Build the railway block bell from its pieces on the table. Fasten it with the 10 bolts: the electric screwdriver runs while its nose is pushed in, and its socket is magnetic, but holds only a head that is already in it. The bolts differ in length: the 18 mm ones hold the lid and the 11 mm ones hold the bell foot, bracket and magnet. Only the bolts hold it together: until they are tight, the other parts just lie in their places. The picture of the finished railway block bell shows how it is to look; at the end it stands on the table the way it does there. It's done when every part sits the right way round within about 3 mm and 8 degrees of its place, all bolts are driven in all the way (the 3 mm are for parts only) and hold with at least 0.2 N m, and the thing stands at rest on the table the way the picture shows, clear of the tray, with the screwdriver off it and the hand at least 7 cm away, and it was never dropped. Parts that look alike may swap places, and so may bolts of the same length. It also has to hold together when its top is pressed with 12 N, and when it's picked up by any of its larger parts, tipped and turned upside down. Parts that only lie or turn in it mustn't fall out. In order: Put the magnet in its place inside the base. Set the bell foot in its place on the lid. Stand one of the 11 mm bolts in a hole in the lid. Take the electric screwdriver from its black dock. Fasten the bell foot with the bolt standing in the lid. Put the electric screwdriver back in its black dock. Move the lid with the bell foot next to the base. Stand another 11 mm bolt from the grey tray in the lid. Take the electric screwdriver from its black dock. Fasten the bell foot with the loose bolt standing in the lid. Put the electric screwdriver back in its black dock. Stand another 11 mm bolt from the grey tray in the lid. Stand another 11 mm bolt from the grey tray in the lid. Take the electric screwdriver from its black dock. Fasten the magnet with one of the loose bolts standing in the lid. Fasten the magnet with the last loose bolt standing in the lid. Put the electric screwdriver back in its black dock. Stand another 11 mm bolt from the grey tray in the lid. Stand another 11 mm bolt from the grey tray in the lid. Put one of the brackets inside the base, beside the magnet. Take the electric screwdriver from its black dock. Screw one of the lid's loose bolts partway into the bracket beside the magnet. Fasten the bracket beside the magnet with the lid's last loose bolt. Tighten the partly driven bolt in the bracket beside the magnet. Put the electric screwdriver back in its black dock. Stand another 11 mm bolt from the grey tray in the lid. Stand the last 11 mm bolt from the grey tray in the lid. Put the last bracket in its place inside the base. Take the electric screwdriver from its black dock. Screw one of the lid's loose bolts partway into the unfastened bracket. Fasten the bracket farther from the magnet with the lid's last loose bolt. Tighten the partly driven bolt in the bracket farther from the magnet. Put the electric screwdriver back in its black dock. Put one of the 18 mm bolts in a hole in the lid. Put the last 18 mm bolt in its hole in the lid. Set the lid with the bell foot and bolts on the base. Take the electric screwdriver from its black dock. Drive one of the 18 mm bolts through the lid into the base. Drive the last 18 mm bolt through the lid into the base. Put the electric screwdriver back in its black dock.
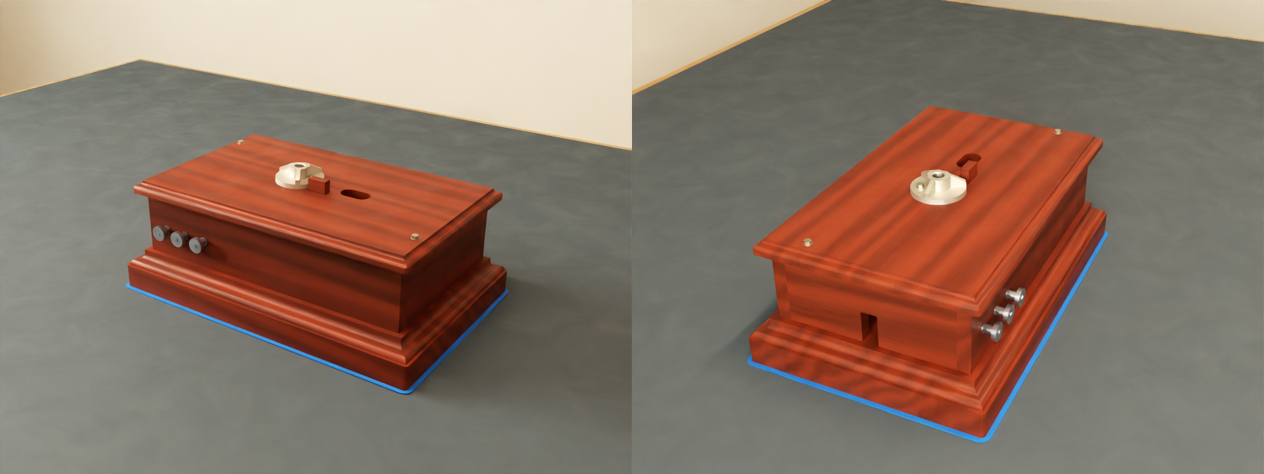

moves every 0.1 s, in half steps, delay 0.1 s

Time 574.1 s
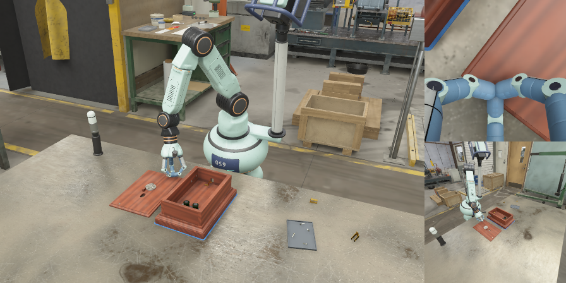C527 R462722604510594467404517522001t500492632i508504632m493504633e487582636

Rt500495500m495503500
hold
Rm496502500
Rt500496500i503502500m494503500
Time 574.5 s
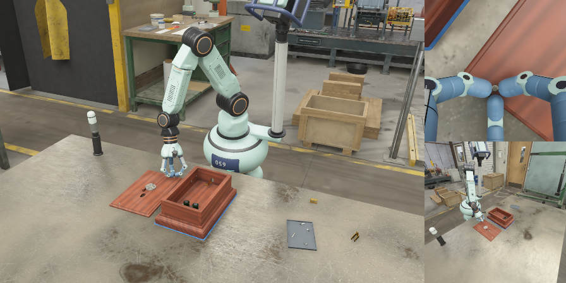C527 R462722604510594467404517522011t500487632i512506632m489507632e487582636

R500498500t500495500i504503500m493504500
R499494498m495503500
Rm499501500
hold
